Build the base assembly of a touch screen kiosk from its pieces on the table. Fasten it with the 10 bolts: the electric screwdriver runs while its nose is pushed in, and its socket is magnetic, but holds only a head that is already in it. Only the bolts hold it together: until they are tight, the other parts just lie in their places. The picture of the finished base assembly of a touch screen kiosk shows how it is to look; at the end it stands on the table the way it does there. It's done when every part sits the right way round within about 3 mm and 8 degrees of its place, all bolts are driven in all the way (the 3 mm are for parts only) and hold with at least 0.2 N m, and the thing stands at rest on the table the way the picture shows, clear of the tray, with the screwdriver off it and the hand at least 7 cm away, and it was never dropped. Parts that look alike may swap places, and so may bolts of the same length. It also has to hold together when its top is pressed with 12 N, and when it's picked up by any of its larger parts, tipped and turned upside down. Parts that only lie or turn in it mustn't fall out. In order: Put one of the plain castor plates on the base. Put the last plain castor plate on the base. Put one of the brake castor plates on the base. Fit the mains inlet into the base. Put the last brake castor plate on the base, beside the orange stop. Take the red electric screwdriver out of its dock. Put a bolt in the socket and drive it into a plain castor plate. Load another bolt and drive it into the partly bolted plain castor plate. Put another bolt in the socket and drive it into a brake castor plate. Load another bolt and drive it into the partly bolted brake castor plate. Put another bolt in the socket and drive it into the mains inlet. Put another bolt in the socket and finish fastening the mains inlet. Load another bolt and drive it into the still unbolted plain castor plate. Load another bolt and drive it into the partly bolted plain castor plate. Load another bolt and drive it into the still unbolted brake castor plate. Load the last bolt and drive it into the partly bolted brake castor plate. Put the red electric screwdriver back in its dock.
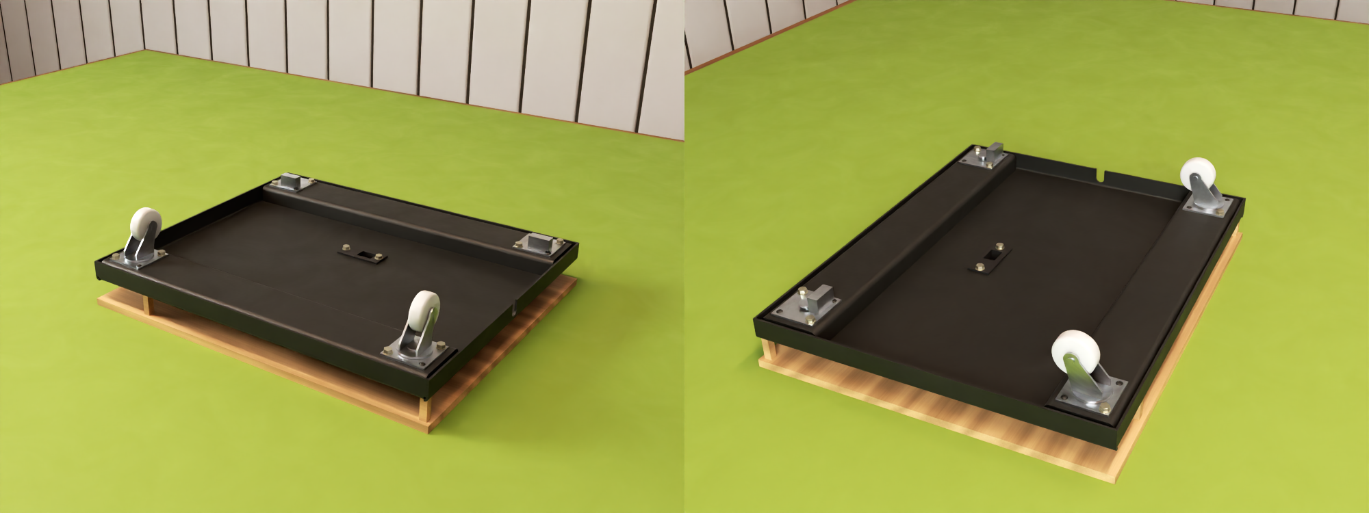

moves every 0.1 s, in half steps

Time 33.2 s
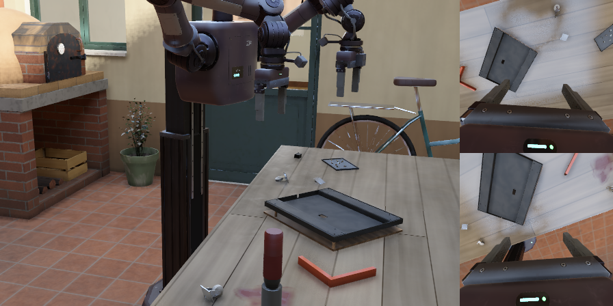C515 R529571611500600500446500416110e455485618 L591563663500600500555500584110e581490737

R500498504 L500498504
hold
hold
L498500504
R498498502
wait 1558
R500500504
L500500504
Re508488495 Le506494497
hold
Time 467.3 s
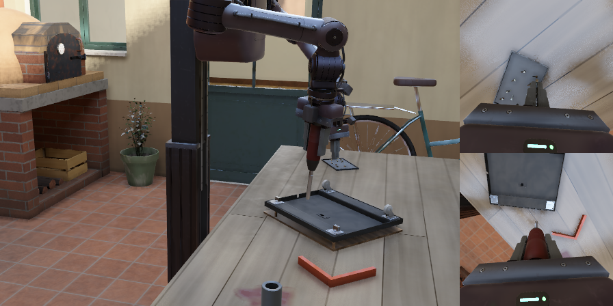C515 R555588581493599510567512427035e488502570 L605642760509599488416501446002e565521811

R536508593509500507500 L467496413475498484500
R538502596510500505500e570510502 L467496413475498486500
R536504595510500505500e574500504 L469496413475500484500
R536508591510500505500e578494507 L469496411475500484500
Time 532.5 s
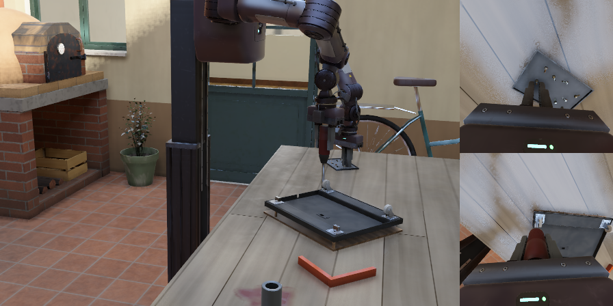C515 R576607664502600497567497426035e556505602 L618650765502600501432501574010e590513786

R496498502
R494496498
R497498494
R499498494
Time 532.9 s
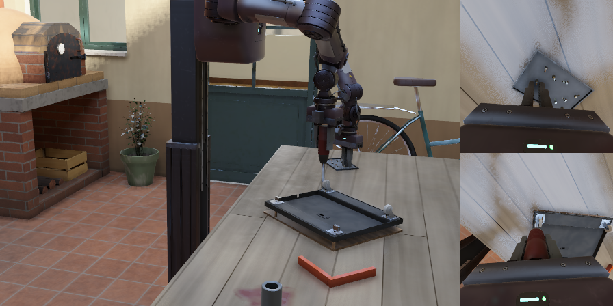C515 R576607663502600498567497426035e556505602 L618650765502600501432501574010e590513786

R502498496
hold
R498498502
hold
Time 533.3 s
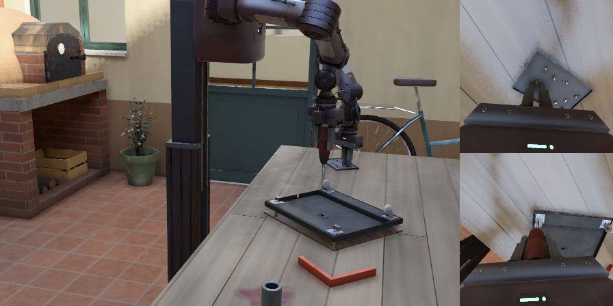C515 R576607663502600498567497426035e556505602 L618650765502600501432501574010e590513786

hold
R498500500
hold
hold
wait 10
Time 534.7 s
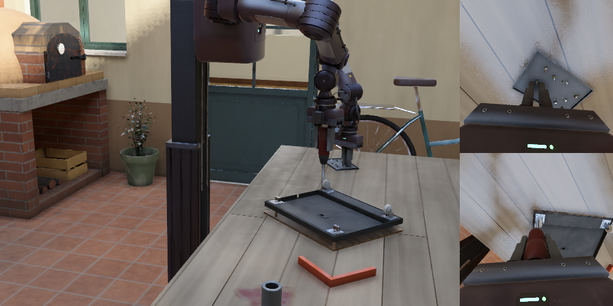C515 R576607664502600497567497426035e556505602 L618650765502600501432501574010e590513786

L500502498500500500503
R498498498 L500502498500500500503
R498502498 L500502498500500498503
R498504500 L500502498500500498503
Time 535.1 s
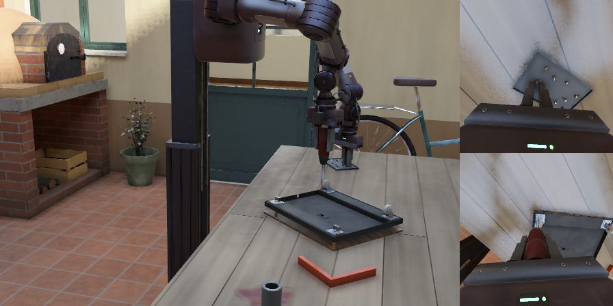C515 R576608663502600498567497426035e556506602 L618650764502600501432501574013e590513786

R498506498 L500502500500500498497
R498510498 L498502500
R498510498
hold
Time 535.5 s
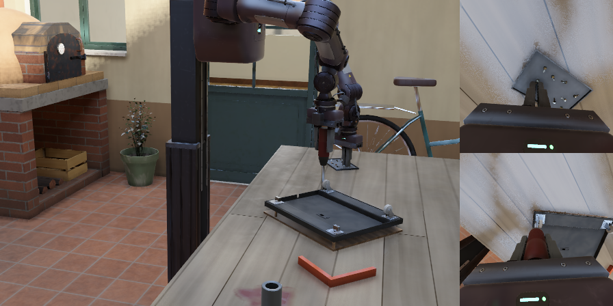C515 R576608664502600497567496426035e556506602 L617650765502600501432500574004e590513786

hold
L502502496500500500495
hold
hold
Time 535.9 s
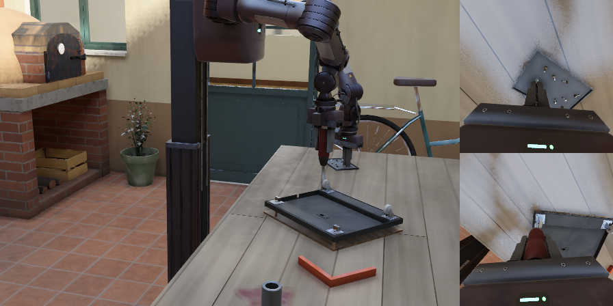C515 R576608664502600497567497426035e556506602 L618650765502600502433500574002e590513786

hold
hold
R498506498
hold
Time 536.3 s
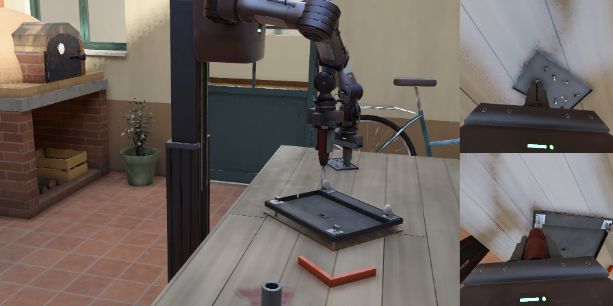C515 R576609664502600497567497426035e556506602 L618650765502600501433500574002e590513786

hold
hold
R498506498
hold
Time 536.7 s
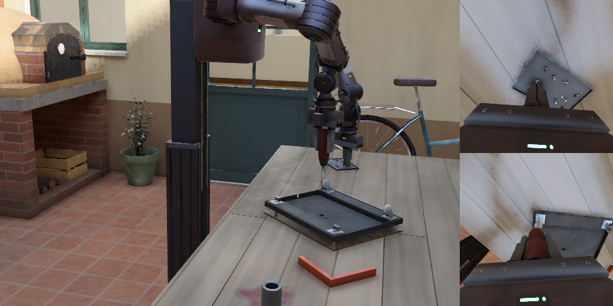C515 R576609664502600497567497426035e556506602 L618650765502600501433500574002e590513786

R498506496
hold
hold
R498508498
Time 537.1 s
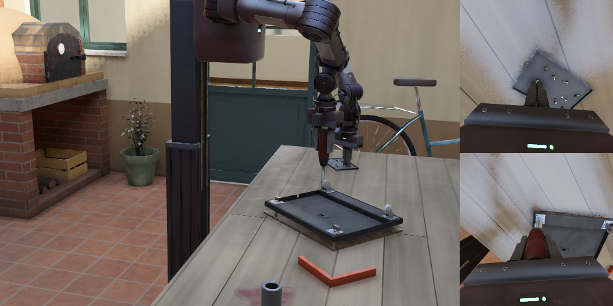C515 R576609663502600498567497426035e556506602 L618650765502600501433500574002e590513786

hold
hold
hold
hold
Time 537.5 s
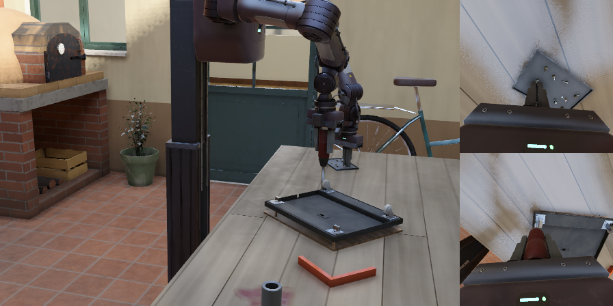C515 R576609663502600498567497426035e556507602 L618650765502600501433500574002e590513786

hold
hold
hold
hold
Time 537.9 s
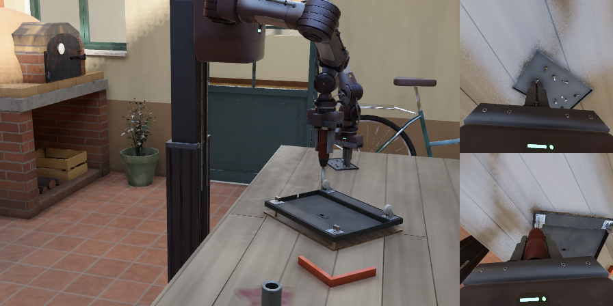C515 R576609663502600498567497426035e556507602 L618650765502600501433500574002e590513786

R498506498
hold
R496508500
hold
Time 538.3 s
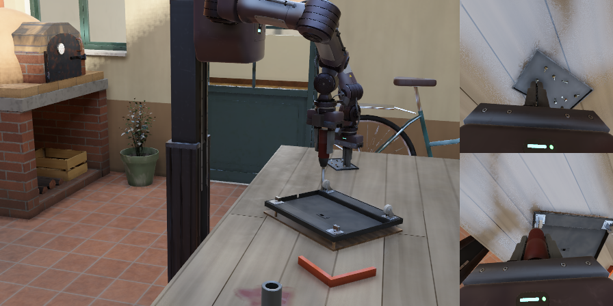C515 R576609664502600497567497426035e556507603 L618650765502600501433500574002e590513786

hold
R498506498
hold
hold
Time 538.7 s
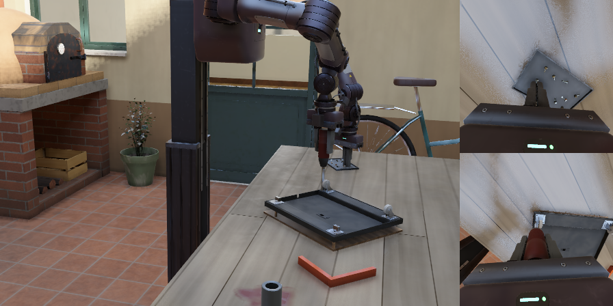C515 R576609664502600497567497426035e556507603 L618650765502600501433500574002e590513786

hold
hold
hold
hold
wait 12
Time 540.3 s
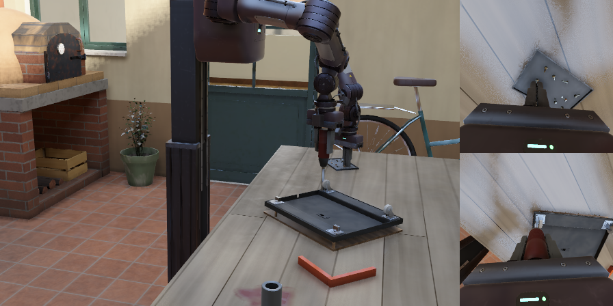C515 R576609664502600497567497426035e556507603 L618650765502600501433500574002e590513786

hold
hold
hold
hold
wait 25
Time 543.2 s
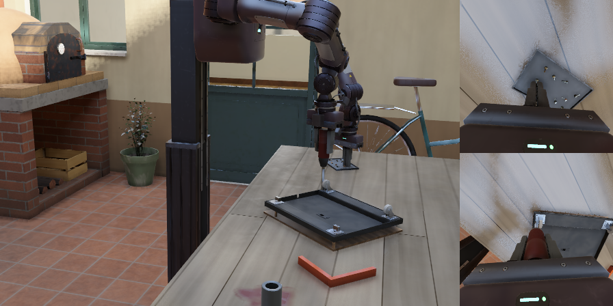C515 R576609664502600497567497426035e556507603 L618650765502600501433500574002e590513786

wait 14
L498500498
R498504498 L498496498
R498500498 L498490496
R496494498 L495478490496498500500
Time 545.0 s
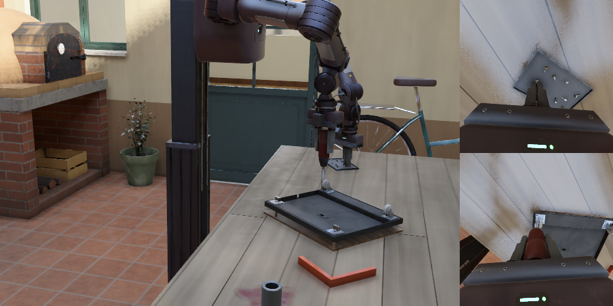C515 R576609664502600497567497426035e556507602 L618650764502600501433500574002e590512786

R496490500 L488470479494496503500
R496484500 L477468462489492507500e493490517
R496472502502500498500 L469472443483488511500e488502521
R498464506504500498500 L460484428479484514500
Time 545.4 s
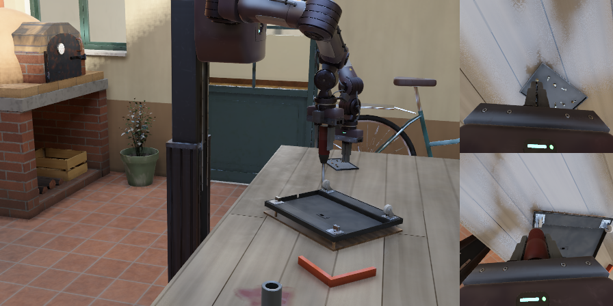C515 R576606664503600498567497426035e555505601 L614643756498600493428503569002e588510791

R497464508508500499500 L455492416475482516500
R499468510514500497500 L455496410473480516500
R501474514521500494500 L453496410473480516500
R500484520531500493500 L453492410473482516500
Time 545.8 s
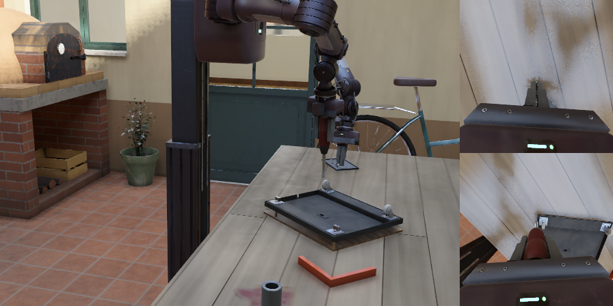C515 R576599666505600508567503426035e551503596 L604642737488595472418506557002e586514792

R502492524539498491500 L453490412473482516500
R504496526539498489500e444518451 L453490412472480518500
R502500526535500491500 L453492412472480518500
R502504524529500492500 L455492412471480516500
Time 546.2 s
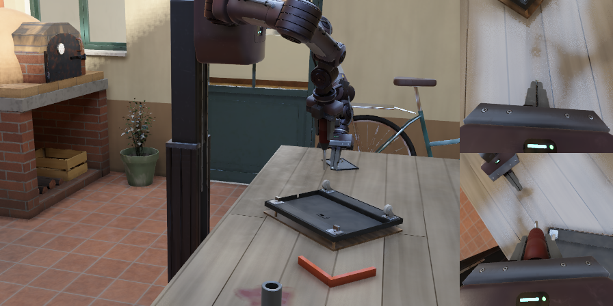C515 R577599672511593535568519429035e540507585 L594641718482585451410505543002e584520792

R502508522525500494500 L457490414473482514500
R500512518516500495500 L462492425477484514500
R501512512510500497500 L469494439479486512500
R501508508 L477496460485490507500
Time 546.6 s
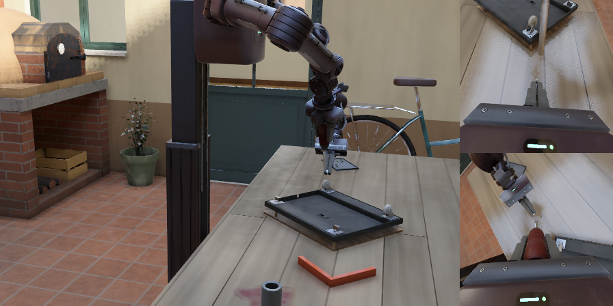C515 R578601676514587547569525432035e535512583 L587639701480573434405502531002e582528791

R499506506 L486496477492494503500
L493496489
hold
L498500502500500500500
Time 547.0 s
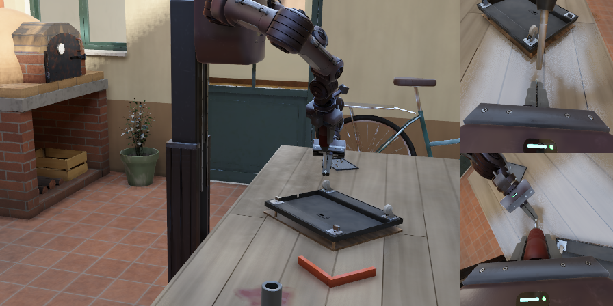C515 R579602677514587548569526433035e535512583 L585638698481570431404501528002e581529790

hold
hold
L498498500
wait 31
R498500502
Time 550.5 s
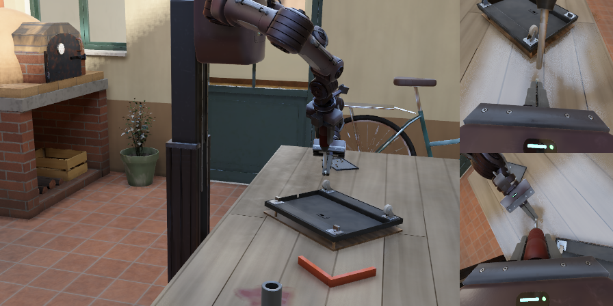C515 R579602677514587548569526433035e536512583 L585638698481570431404501528002e581529790

R501506508
R503512512
R503514512
R501512510
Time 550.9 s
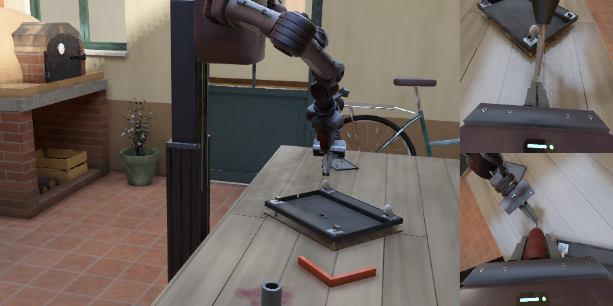C515 R580606679514587548569526433035e538514585 L585639698481570431404501528002e581529790

R499506506
R498504502
R498502502
R498500502 L498498500
